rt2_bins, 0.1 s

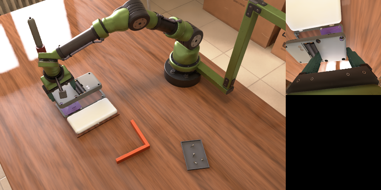R 503 -146 87, -11 -23 -97, 99 0 -11, 82. Camera 687 625 912, -39 -52 -76, -80 59 0

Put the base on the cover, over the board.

0 128 128 127 128 128 128 65
